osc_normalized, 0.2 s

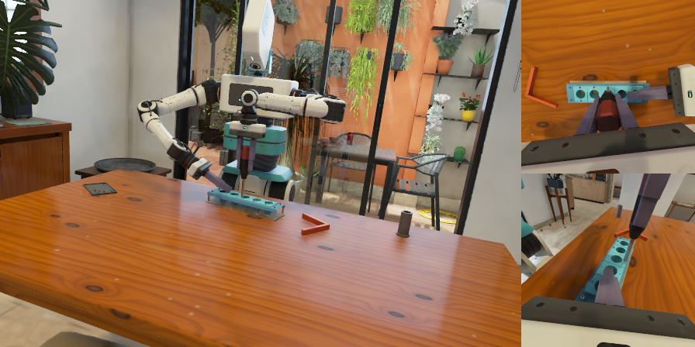R 364 28 65, -16 86 -49, 98 18 0, 0. L 398 104 177, -1 1 -100, 2 -100 -1, 34. Base. Camera 1725 634 500, -92 -32 -23, -35 93 10

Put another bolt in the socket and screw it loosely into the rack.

[0.000, 0.000, 0.000, 0.000, 0.000, 0.000, 0.95, -0.001, 0.000, 0.033, 0.000, 0.000, 0.000, 1.00, 0.000, 0.000, 0.000]
